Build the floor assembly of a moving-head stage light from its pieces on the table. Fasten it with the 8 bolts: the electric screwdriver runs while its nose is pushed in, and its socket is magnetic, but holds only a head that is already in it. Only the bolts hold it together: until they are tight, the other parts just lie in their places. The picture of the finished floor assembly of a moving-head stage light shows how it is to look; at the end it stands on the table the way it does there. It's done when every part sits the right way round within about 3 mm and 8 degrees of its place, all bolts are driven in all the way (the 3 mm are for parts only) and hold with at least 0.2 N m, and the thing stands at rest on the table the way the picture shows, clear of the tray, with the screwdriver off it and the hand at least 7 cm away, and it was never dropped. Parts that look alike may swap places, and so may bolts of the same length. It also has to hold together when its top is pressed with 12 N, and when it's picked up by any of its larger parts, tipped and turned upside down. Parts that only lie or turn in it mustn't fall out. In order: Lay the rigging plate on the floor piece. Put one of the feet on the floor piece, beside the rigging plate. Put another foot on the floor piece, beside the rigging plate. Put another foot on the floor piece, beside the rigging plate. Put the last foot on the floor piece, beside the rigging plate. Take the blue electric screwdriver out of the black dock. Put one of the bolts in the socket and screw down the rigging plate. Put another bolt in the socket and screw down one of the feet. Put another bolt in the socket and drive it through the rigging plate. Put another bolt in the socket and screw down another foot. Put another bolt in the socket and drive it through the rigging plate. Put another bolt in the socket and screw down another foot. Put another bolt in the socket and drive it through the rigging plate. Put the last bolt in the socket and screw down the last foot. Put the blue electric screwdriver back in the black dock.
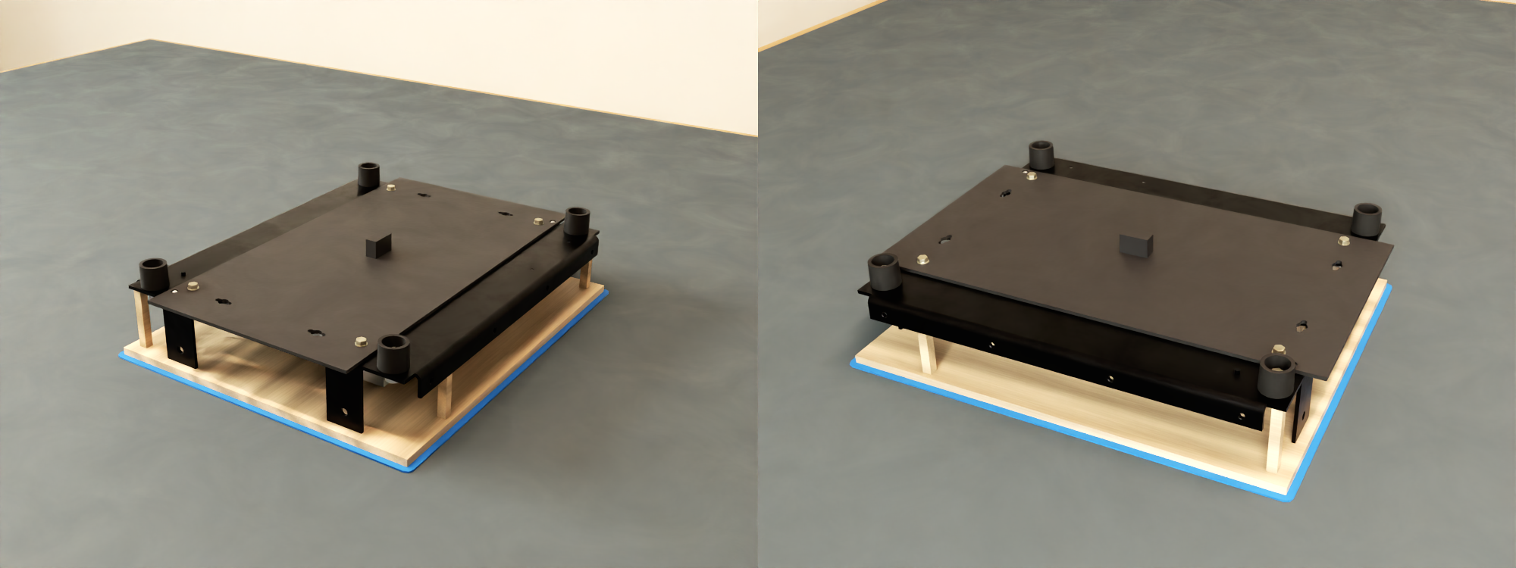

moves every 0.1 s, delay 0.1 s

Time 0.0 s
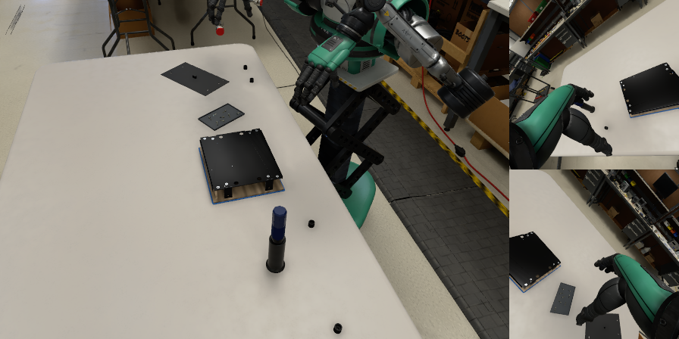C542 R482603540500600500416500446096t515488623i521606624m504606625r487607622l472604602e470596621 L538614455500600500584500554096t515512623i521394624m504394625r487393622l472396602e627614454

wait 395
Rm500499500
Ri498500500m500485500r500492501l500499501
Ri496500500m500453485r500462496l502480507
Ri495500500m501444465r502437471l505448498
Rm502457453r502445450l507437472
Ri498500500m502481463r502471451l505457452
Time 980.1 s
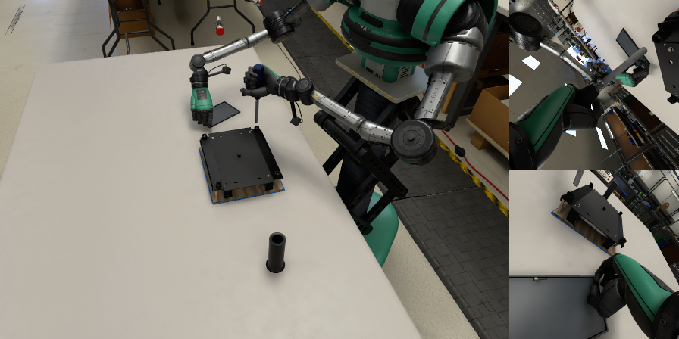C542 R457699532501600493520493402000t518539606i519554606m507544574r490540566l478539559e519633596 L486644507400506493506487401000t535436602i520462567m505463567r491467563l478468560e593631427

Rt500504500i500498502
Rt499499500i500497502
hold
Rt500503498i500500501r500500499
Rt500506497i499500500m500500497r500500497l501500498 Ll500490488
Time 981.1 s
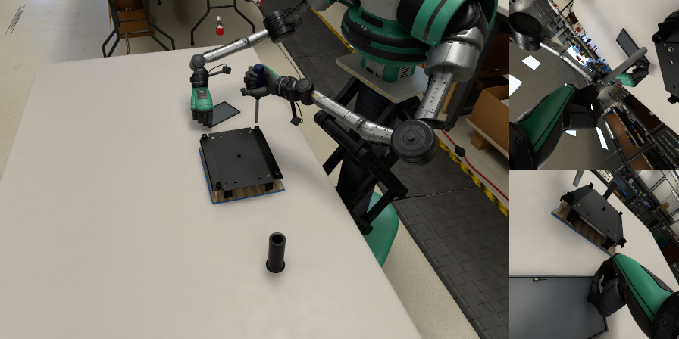C542 R457699533501600493520493402000t518540606i519552606m507544569r490540561l479539556e519633596 L486644508400506493506487401000t535436602i520462567m505463567r491467563l478468560e593631427

R500498500m500500497r500501498l500501498
R500495500t500505498r500501498
R500492500t501505497i501498499m500500497r500501498l500501498
R500493499t501506497i501497498m500500497r500501498
Rr500501498l500501498
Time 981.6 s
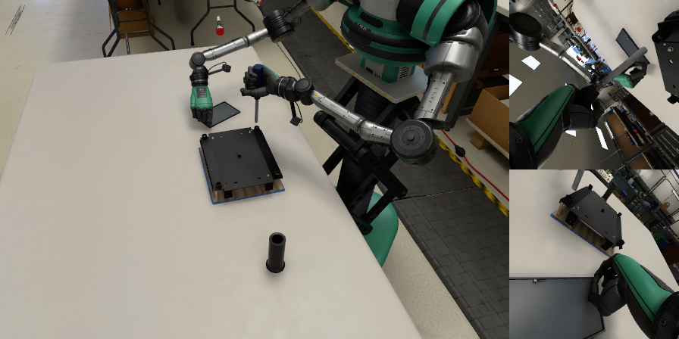C542 R457696532501600494520493402000t518542606i520553606m507544565r490541558l479541553e519633597 L486644507400506493506487401000t535436602i520462567m506463567r491467563l478468560e593631427

R500499500m500501498r500501498
Ll499491487
Rr500501499l500501499
hold
hold
Rr499501499
hold
hold
hold
Lr498490491
hold
hold
hold
hold
hold
Lr499490491
hold
Ll500490487
hold
hold
hold
hold
hold
hold
Lr499490490
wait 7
Lm499491491
hold
hold
hold
hold
Ll499491486
hold
Lm500491491
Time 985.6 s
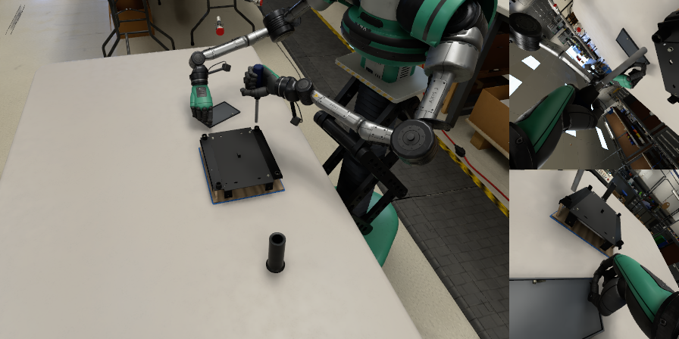C542 R457696532501600494520493402000t518542606i520553607m507545563r490543556l478542551e519633597 L486644507400506493506487401000t535436602i520462567m505463567r491467563l478468560e593631427

Li501493492
hold
Ll500490487
Lm500491492
hold
hold
hold
hold
hold
hold
hold
hold
hold
Lr499489491
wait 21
Lr499490490
hold
hold
hold
Li500493492
hold
Lm500490492
Ll500490488
hold
hold
hold
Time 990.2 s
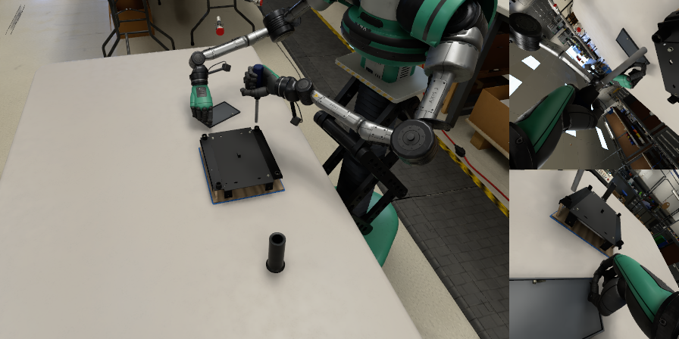C542 R457696532501600494520493402000t518542606i520553607m507545563r490543556l478542551e519633597 L486644507400506493506487401000t535436602i520462567m505463567r490467563l478468560e593631427

hold
hold
Li501493492m500491492
hold
hold
hold
Lr498490491
hold
hold
hold
Ll499491487
hold
Lm499491491
hold
Lr499490490
hold
Lm500491491
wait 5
Lr499490491
hold
hold
Ll500490486
hold
hold
hold
Lm500491492
hold
Lr500490490
hold
Li501494492
hold
hold
R501498500501501500500t500504498i500497499r500500501 L500496500r499490491l500490487
R503496499502504500500t500500499i499501500m500499504r500499502l501498503 L498491500501500500500
R505493499504508500500t500495500i499504501m499500506r500498505l501498506 L494485500503501501500
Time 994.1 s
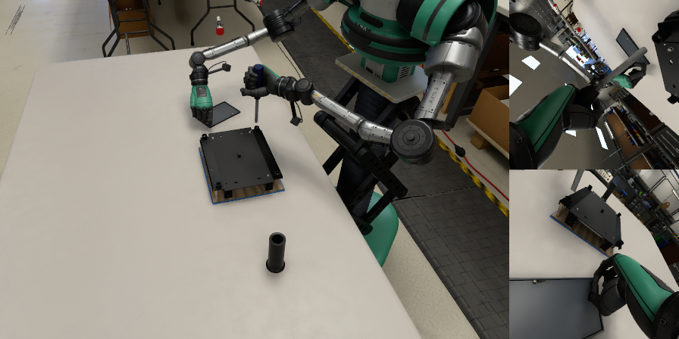C542 R458696532501600495518495402000t517542606i519553607m507545564r490543557l478542551e520633598 L485642507400506493506488401000t535436602i520462567m505463567r491467563l478468560e593630426

R508492498506514500500t500494500i499505501m499498508r500498509l501498507 L488480501506502503500r498490490
R510490497507520501500m500500505l500499505 L483475501508502505500
R512490496508525503500l500499503 L479470499511503507500
R511490495509527505500m500500502 L476467500512504508500
R511491495509528506500m500500502 L474466501512504508500
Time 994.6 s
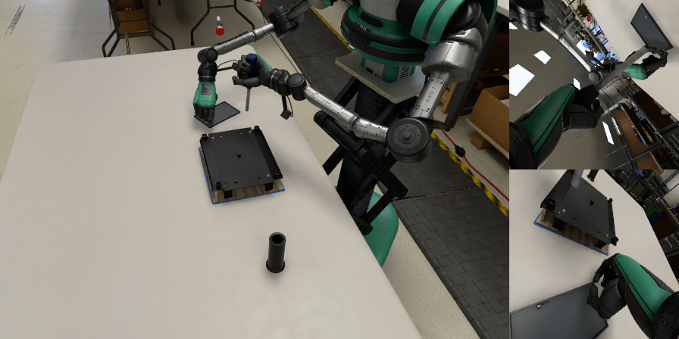C542 R462692531498600507486506401000t517536606i518558608m507544571r490541565l479539559e526631608 L477630508400498498502502400000t535436602i520462567m505463567r491467562l478468560e589632430

R510492495507528507500l500500501 L471466506509505506500
R510492496506528508500m500500502 L467467510504505504500
R509492497504528509500 L464468516499505501500
R508492497503528510500 L464471521494505497500l499490487
R508493498502528510500 L465473525490505494500
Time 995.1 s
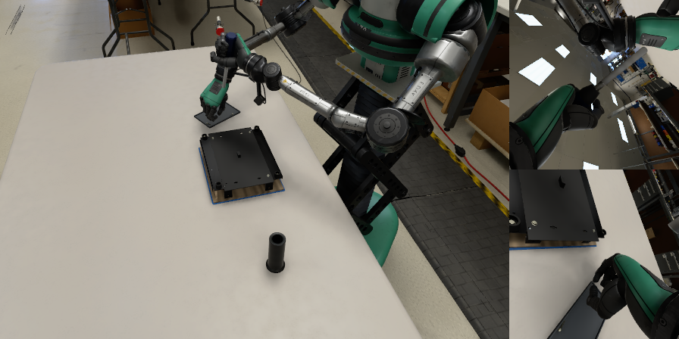C542 R467687530490597520435509424000t517536606i518558608m506543574r490541566l478539560e534636609 L459612514401491507492508401000t535436602i520462567m505463567r491467562l478468560e571621435

R508494498500528511500 L465475527488505493500
R508495498499528511500 L467478526488504492500r499489491
R508495499498528510500 L471482522488503492500i500493492
R508495499496528510500 L477486516490502493500
R508495499495528510500 L484491510493501495500
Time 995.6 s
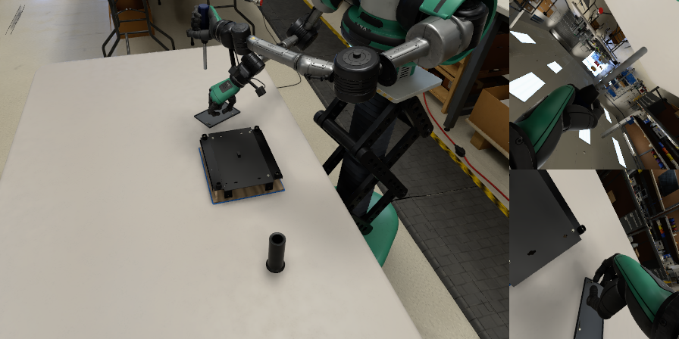C542 R470683529483596523407492465000t517536606i518558608m506543574r490541566l478539560e546645600 L443603527401504515485490402000t535436602i520462567m505463567r491467563l478468560e552586444

R508496500494528510500 L492495504496500496500
R508496500494528509500 L497497501m500491491
R507498500493528508500
R505500501492528507500
R501502503491527507500
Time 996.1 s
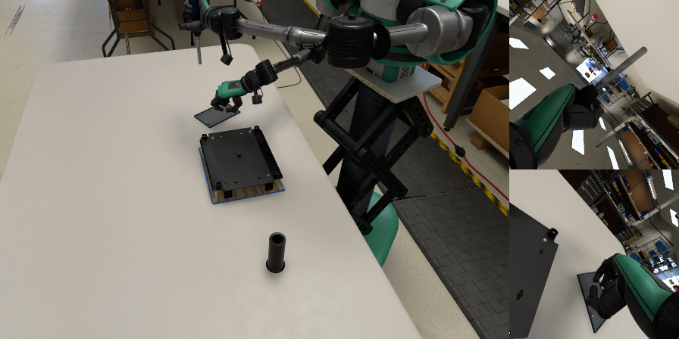C542 R473681529479596520403476511000t517536606i518558608m506543574r490541566l478539560e556652587 L440601529401507515485487402000t535436602i520462567m506463567r491467563l478468560e550580448

R498504503490527506500e501505478
R496506503490527506500e491502483
R496506502490528505500e484500485 Li501493492
R495505502489528504500
R495505502489527503500
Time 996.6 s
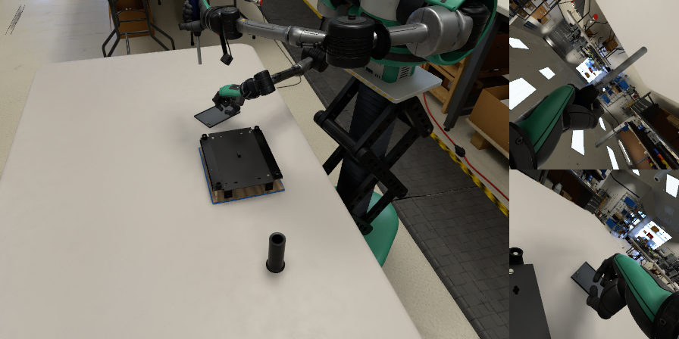C542 R472684531476596513424473559000t517536606i518558608m506543574r490541566l478539560e553653577 L440601529401507514485487402000t535436602i520462567m506463567r491467563l478468560e550580448

R495505502488527503500e498501473 Lr499490490
R496505502488527502500
R495506503488527501500
R494507503488527500500
R494507503488527500500e488496478 Lm500491492
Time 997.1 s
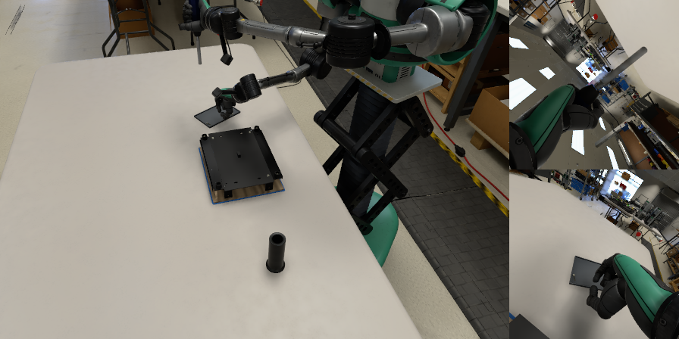C542 R469687531476597503463488592000t517536606i518558608m506543574r490541566l478539560e552653562 L440601528401507514485487402000t535436602i520462567m506463567r491467562l478468560e550580448

R494508503489527499500e483495486
R495509503489525499500e480495493
R496509502490522498500
R497509502493517498500e490496492
R499509500496509499500
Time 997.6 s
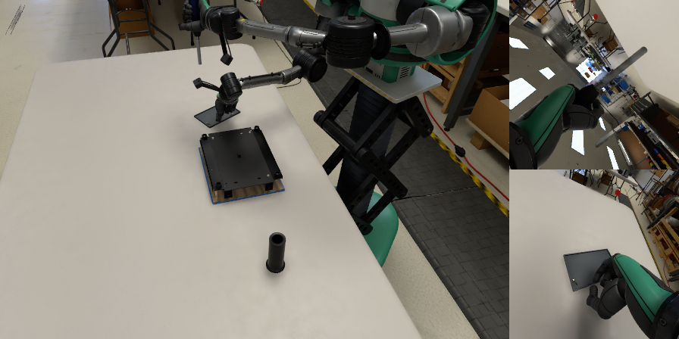C542 R466692532478597494509508599000t517536606i518558608m506543574r490541566l478539560e545651556 L440602529401507514485487402000t535436602i520462567m506463567r491467562l478468560e550580448

R500507500498504500500e496499502
hold
hold
L501500500
hold
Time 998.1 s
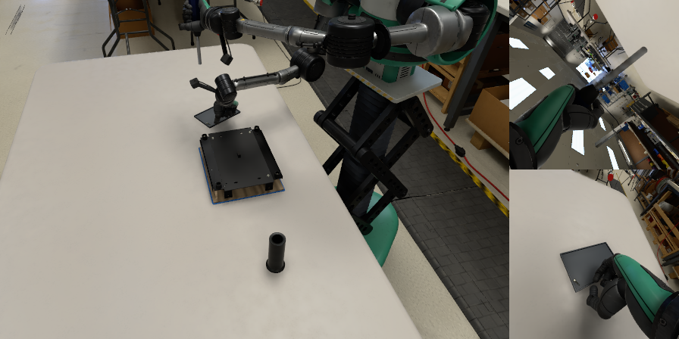C542 R466694532478597493512510599000t517536606i518558608m506543574r490541566l478539560e544650557 L440601529401507515485487402000t535436602i520462567m506463567r491467562l478468560e550580448

hold
Lr498490491
hold
Lm499491492
hold
hold
hold
hold
hold
Lr499490491
Lm500491492
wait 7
Lr499490491
hold
hold
hold
hold
hold
hold
Lm500491491
hold
hold
hold
Lr500490491
hold
hold
hold
Lm500491492
Lr499490490
hold
hold
Lr498490491
R497501500500499500500
R492503499500497500500
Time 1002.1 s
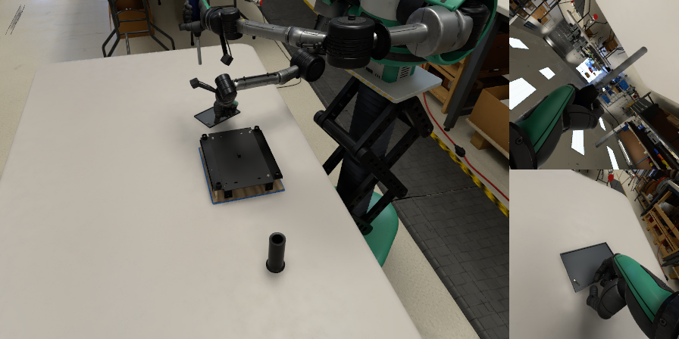C542 R465695532478597493511510599000t517536606i518558608m506543574r490541566l478539560e544650557 L441602528401507515485487402000t535436602i520462567m506463567r491467563l478468560e550580448

R487506499500495500500
R484510498500495500500 Ll500490488
R486512499500496500500
R493511500
R499507500500499500500
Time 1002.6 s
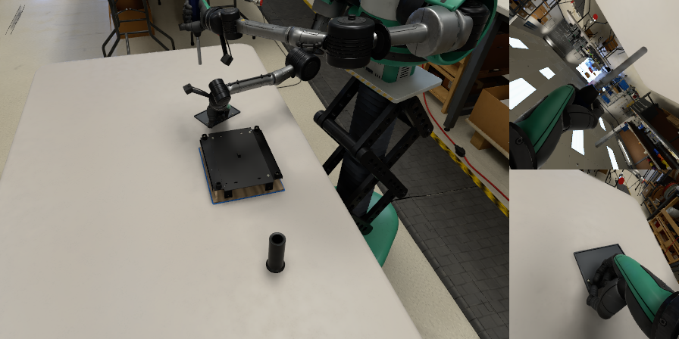C542 R459699531478597492505510599000t517537604i518558608m506543574r490541566l478539560e540649556 L441602528401507514485487402000t535436602i520462567m506463567r491467563l478468560e550580448

R501506501t501499502
Rt501498503
Rt500498504i500501501
hold
Rt500497505
Ri499501501
Rt500501503i500496500 Lr499490490
Rt500502502i500495500
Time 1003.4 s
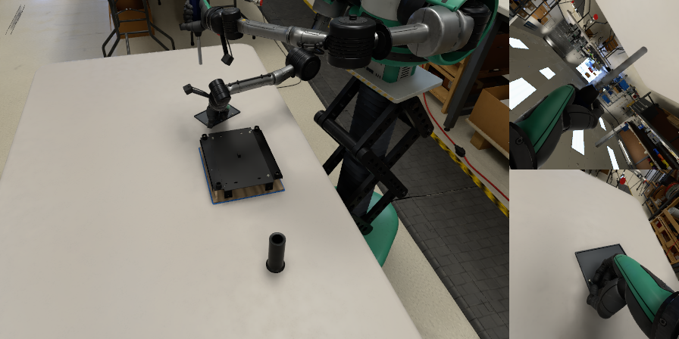C542 R459699531478597491504510599000t517538605i518558608m506543574r490541566l478539560e540649556 L441601528401507515485487402000t535436602i520462567m506463567r491467563l478468560e550580448

Ll499491487
Ri501495500
hold
hold
Rt500498501i500498498
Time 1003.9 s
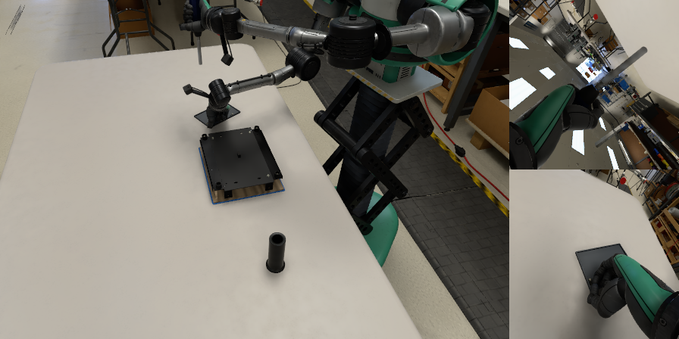C542 R459699531478597491504510599000t517539605i519552608m506543574r490541566l478539560e540649556 L441601528401507515485487402000t535436602i520462567m506463567r491467563l478468560e550580448

R501505502t501501500i501496497m500500498r500500498l500500498
R500504502t501503499i501495496m500500497r500500497l501500497
R500501502m500500497
R500498502i500496498m500500497r500500497l501501497
R501495501m500500497r500500497
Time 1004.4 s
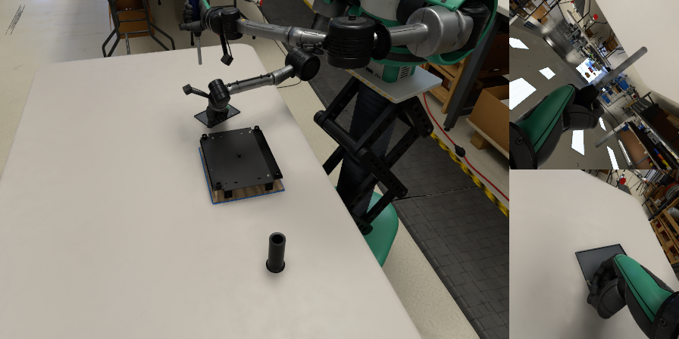C542 R459699532479597492505510599000t518539604i519550607m507543570r490541562l479540556e540649556 L440602528401507515485487402000t535436602i520462567m506463567r491467563l478468560e550580448

R501492500t501504500m500500497l500500498
Rm500500497r500501497l500500498
Rm500500497l500500498
Ri501496497m500500497r500501497l500501498
Rt500504498m500500497r500501497l500501498
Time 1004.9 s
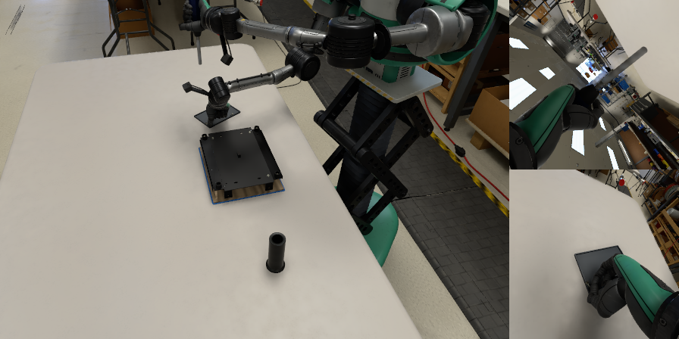C542 R459697532479597492505509599000t518539605i519550608m507543566r490542559l479540553e540649556 L441602528401507515485487402000t535436602i520462567m506463567r491467563l478468560e550580448

Rm500500497l500501498
Rm500501498r500501498
Rr500501499l500501499 Lm499491491l500490487
Rm500501499
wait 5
Lm500491491
hold
hold
hold
Ll500491486
hold
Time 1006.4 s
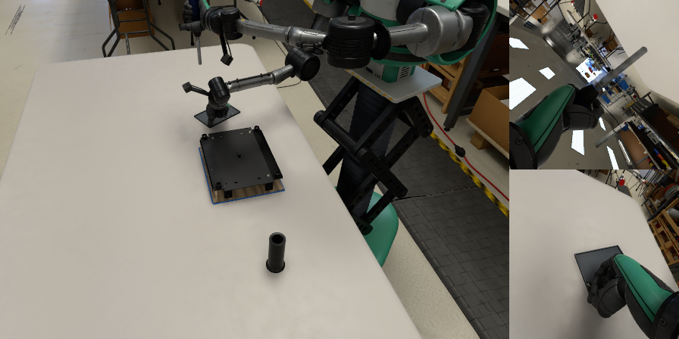C542 R459697532479597492505509599000t517540605i520550607m507545563r490543556l478542551e540649556 L440602528401507515485487402000t535436602i520462567m505463567r491467563l478468560e550580448

hold
hold
Lm500491492
hold
hold
hold
hold
hold
Ll499490487
hold
Lr499489491
hold
hold
hold
hold
hold
Ll500490487
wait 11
Lr498490490
hold
hold
hold
hold
hold
hold
hold
hold
Lr499490491l499490488
hold
hold
hold
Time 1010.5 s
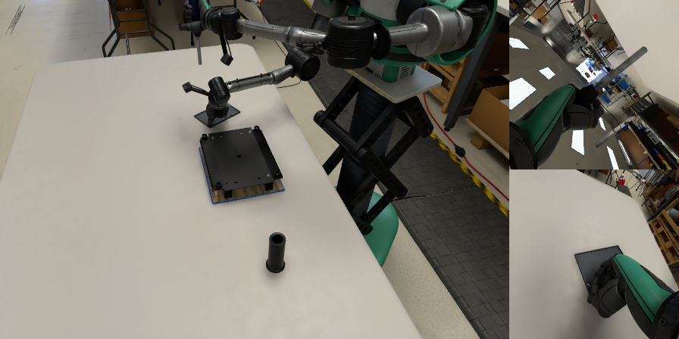C542 R459697532479597492505509599000t517540605i520550607m507545563r490543556l478542551e540649556 L440602528401507515485487402000t535436602i520462567m505463567r490467563l478468560e550580448

hold
R501498501500499500500t501504499m500500501
R503494502500498500500t500501500i500500499m500499504r500500503l501499503
R508492504500494500500t500498501i499505500m500501507r500497505l501497505
R514492507500488501500t500497501i499507500m500499507r500498509l501498507
R520493511501482501500 Ll499491487
R524493513501477501500m499500503r500500504l500500504e526509540
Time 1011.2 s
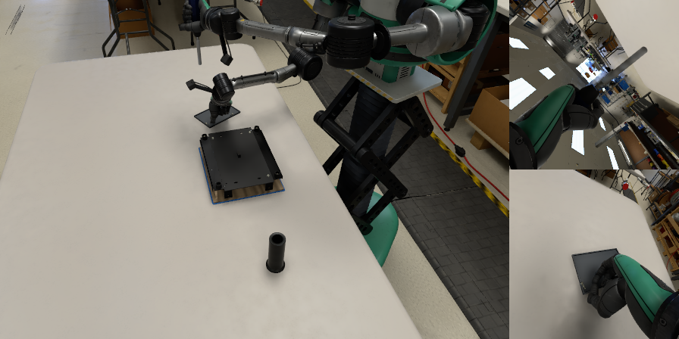C542 R463694534479597489492509599000t517538606i519556607m507544570r490540563l479539557e546652564 L440602528401507515485487402000t535436602i520462567m505463567r490467563l478468560e550580448

R522492515501474501500m499500502r500500502e522505550
R517492518501473501500m500500502
R511491519501473501500m500500502e514494553
R507490519501473501500m500500502 Ll500490487
R503490519501472502500 Lr500490490
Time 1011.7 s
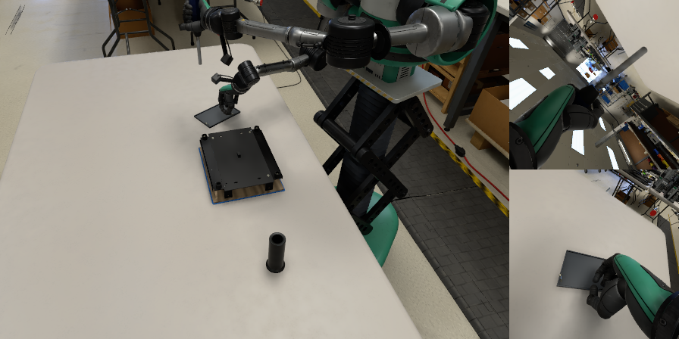C542 R472690542484597483448507585000t517537606i519558608m506544573r490540566l479539560e555651590 L441602528401507515485487402000t535436602i520462567m505463567r490467563l477468560e550580448

R501490519501472502500
R498490519500472501500
R496490518500472501500
R493491517501472501500e497472543
R491491516501473501500
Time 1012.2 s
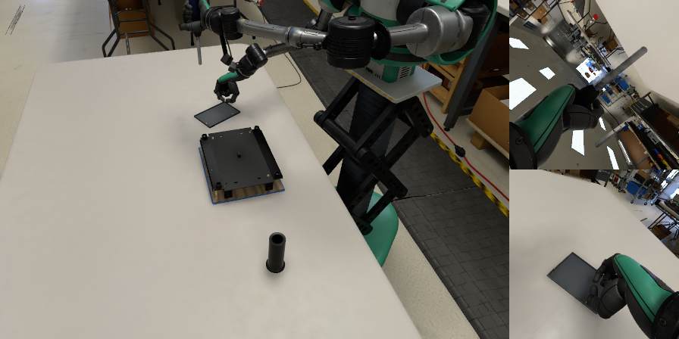C542 R471685552493597478410504544000t517537606i519558608m506544574r490540566l479539560e557640613 L441602528401507515485487402000t535436602i520462567m505463567r491467563l478468560e550580448

R488491515501473501500 Lr499490491
R487491513500472502500
R485492512500472502500 Lr498490491
R484493511501473501500e477461525
R483495510501475501500
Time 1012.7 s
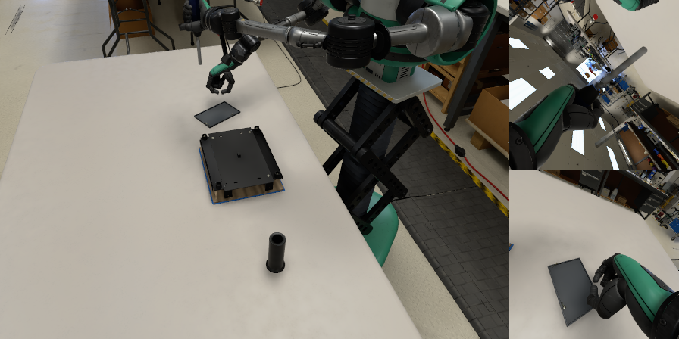C542 R464681558502598479400502496000t517537606i519558608m506544574r490540566l479539560e549622629 L441602528401507515485487402000t535436602i520462567m505463567r491467563l478468560e550580448

R484496508500477501500
R486496506500482501500
R490496505500488501500
R495498503500493501500 Lr499490490
hold
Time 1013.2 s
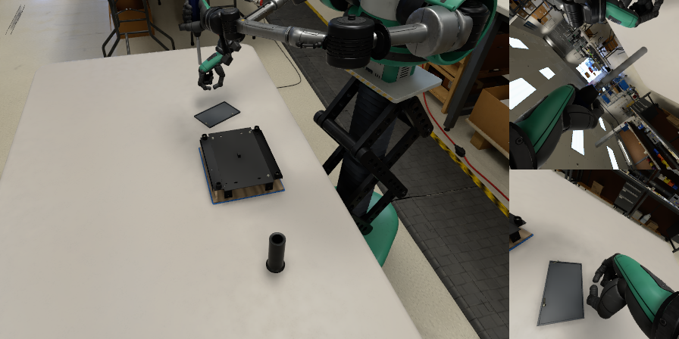C542 R458679561507598481406500467000t517537606i519558608m506544574r490540566l479539560e540609633 L440602528401507514485487402000t535436602i520462567m505463567r491467563l478468560e550580448

R500500501500499500500
hold
hold
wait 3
Ll500491486
hold
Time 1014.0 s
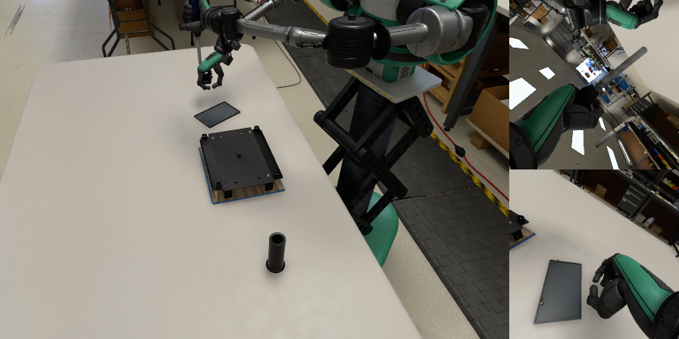C542 R458679561507598481406500466000t517537606i519558608m506544574r490540566l479539560e539609633 L440602528401507515485487402000t535436602i520462567m505463567r491467563l478468560e550580448

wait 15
Ll499490487
hold
Lr499489491
Ll500490487
hold
hold
hold
hold
hold
hold
hold
hold
hold
hold
Li501493493
hold
hold
hold
Lr498490490
hold
hold
Li500493492
hold
hold
hold
hold
Li501493492r499490491
Ll499490488
Rt500501500i500499500
R503499498500502500500t500501499i500498499
R506499496500504500500t501504498i501496498m500500497r500500497l500500498
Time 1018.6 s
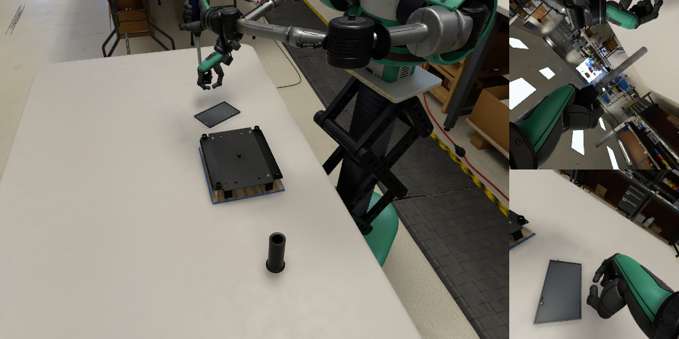C542 R458679561507598481406500466000t517537606i519557608m506544574r490540566l479539560e540609633 L440602528401507515485487402000t535436602i520462567m505463567r490467563l478468560e550580448

R510502493500509500500t501505498i501495498l501500497
R514506491500515500500m500500497r500500497 Lr499490490
R516509489500522500500t499498502i499502502m500500502r500500502l500500502
R516510489500526500500t499497502r500500502l500500502e524540480 Ll499491487
R515510489500528500500
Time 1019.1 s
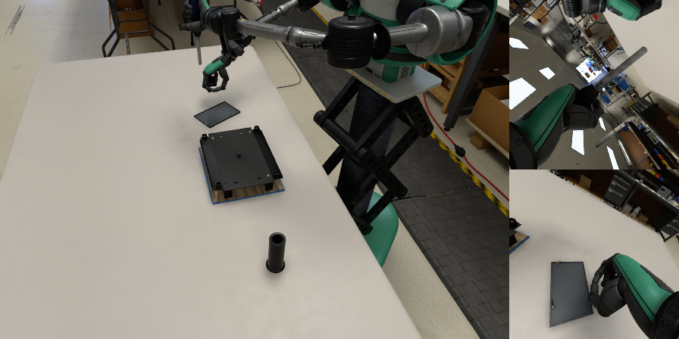C542 R465682557501598479400500497000t518539606i519555608m506543573r490540565l479539559e550624628 L441602528401507515485487402000t535436602i520462567m505463567r491467563l478468560e550580448

R514510489501529500500m500500502r500500501l500500501
R514510489501529500500
R514510490500529500500
R515510490500529500500e512527465 Ll500490487
R515510489501528500500
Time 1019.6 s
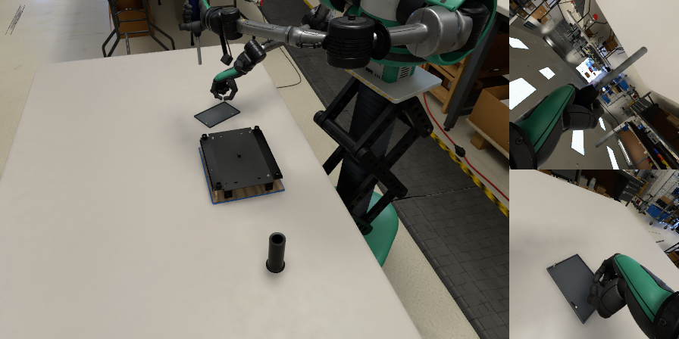C542 R472687552490598481412500547000t517538606i518556608m506543574r490540566l479539560e559642611 L441602528401507514485487402000t535436602i520462567m505463567r491467563l478468560e550580448

R515511489501525500500
R515512490501521499500
R511511492500514499500
R507510495500508500500
R503510498
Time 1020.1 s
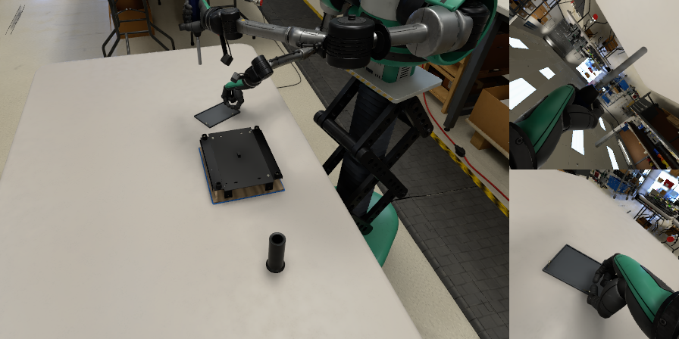C542 R477692548485598485431500572000t517538606i518556608m506543574r490540566l479539560e563649598 L440602528401507514485487402000t535436602i520462567m505463567r491467563l478468560e550580448

R501510499501501500500
R500509500
R501508500
R501505500
hold
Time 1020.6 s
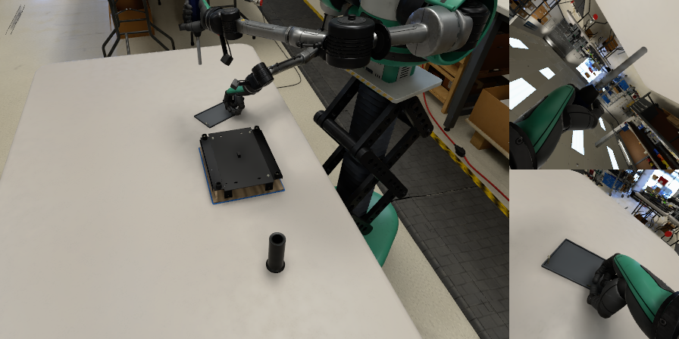C542 R478697548485598487432499574000t517538606i518556608m506543574r490540566l479539560e563649596 L440602528401507515485487402000t535436602i520462567m505463567r491467563l478468560e550580448

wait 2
Ll500491486
hold
Li501494491
R500500500
R500501500
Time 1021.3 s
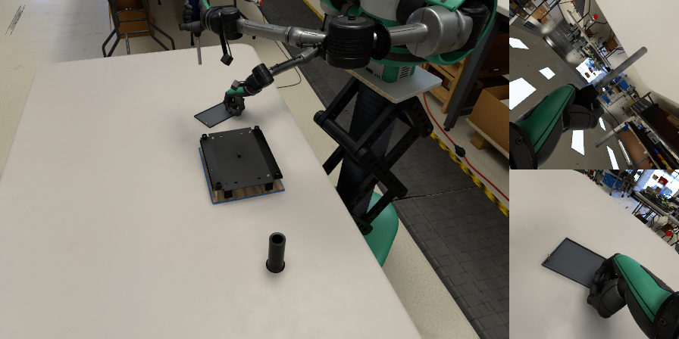C542 R478697548485598487432499574000t517538606i518556608m506543574r490540566l479539560e563649596 L440602528401507515485487402000t535436602i520462567m505463567r491467562l478468559e550580448

R500502500
R501502500
R501502500 Li501493492
R501502500
hold
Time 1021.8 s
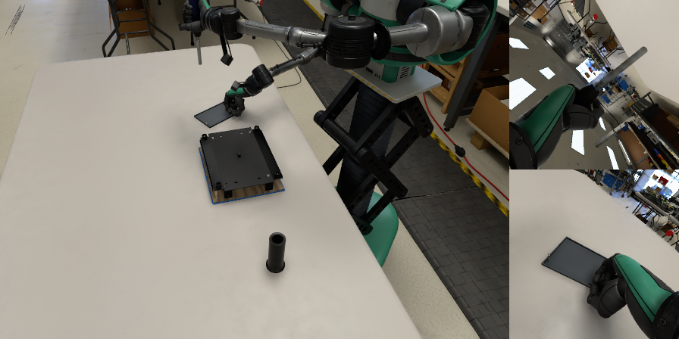C542 R478698547484598487432499574000t518539606i518557608m506543574r490540566l479539560e563649596 L441602528401507515485487402000t535436602i520462567m505463567r491467562l478468559e550580448

R500502501t500499501
hold
hold
R499502502t500498502
hold
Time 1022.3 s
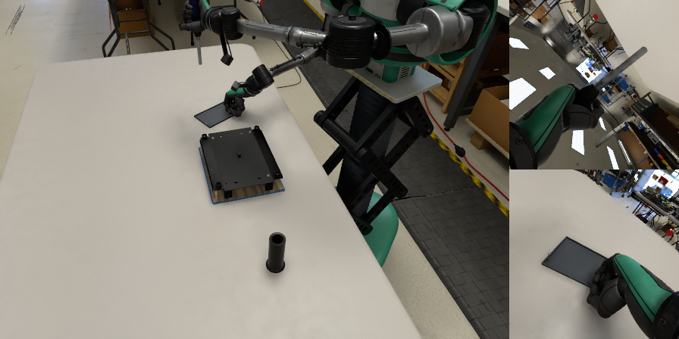C542 R478698548484598486432499574000t518538605i518557608m506543574r490540566l479539560e563649596 L441602528401507515485487402000t535436602i520462567m505463567r491467562l478468559e550580448

R498502502 Ll500490487
R498502502 Li500493492
R498502503t499499502
R498502503 Lr499489491
Rt499499502
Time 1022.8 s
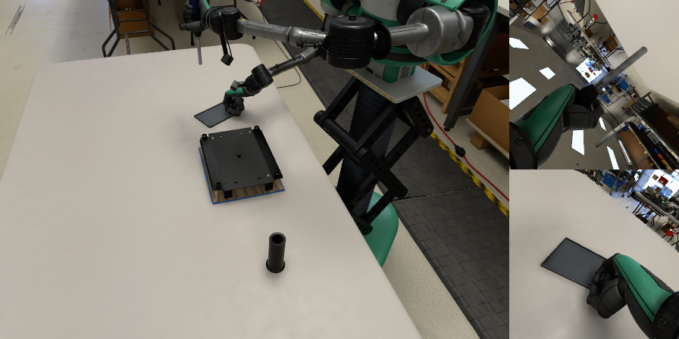C542 R477698548484598486432499574000t518537606i518557608m506543574r490540566l479539560e563649597 L441602528401507515485487402000t535436602i520462567m505463567r491467562l478468560e550580448

R499502502
R499502503
R498502503t499500502 Ll499490487
hold
R499502502
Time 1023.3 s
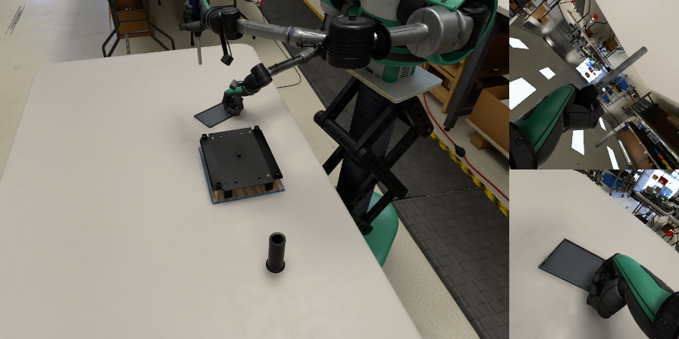C542 R476698549484598486432499574000t517537607i518557608m506543574r490540566l479539560e563649597 L441602528401507515485487402000t535436602i520462567m505463567r491467563l478468560e550580448

R499502503
R498502503t500501501
hold
R499501501t500500499
R499501501t500499500
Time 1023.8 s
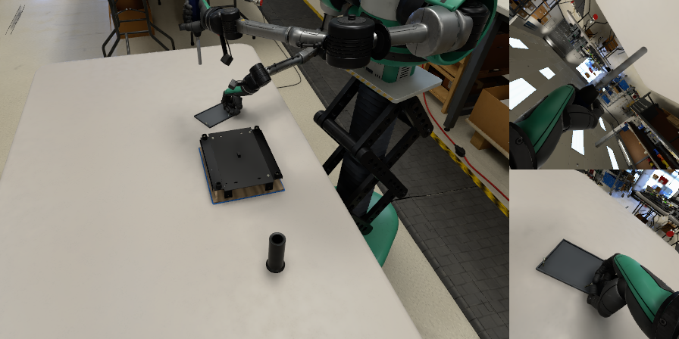C542 R476698550485598486432500574000t517538607i518557608m506543574r490540566l479539560e563649597 L440602528401507515485487402000t535436602i520462567m505463567r491467563l478468560e550580448

R498501502
Rt500499500
R499501502 Li501493493
R499501502
R499501502
